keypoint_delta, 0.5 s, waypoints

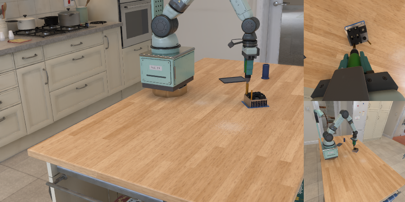R 451 477 1697, -1 100 0, 0 0 -100, 35. Camera 642, -1 34 94, 100 4 0

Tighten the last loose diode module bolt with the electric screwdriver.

R497506500502500490502500510
